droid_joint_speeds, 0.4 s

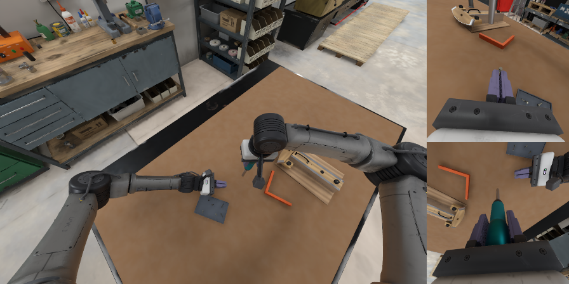R joints 79 39 -79 123 84 -98 82, 419 -132 308, 2 0 -100, -1 100 0, 34. L joints 57 29 -109 95 18 16 -148, 390 -46 77, 0 -96 -26, -100 0 0, 2. Torso joints 394. Base. Head 0 60. Camera 227 0 767, 50 0 -87, 0 -100 0

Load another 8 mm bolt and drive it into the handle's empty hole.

[0.00, -0.38, -0.04, 0.02, -0.03, -0.05, 0.39, 1.00, 0.00, 0.00, 0.00, 0.01, 0.00, 0.00, 0.00, 1.00, -0.002, 0.000, 0.000, 0.000, 0.00, 0.00]
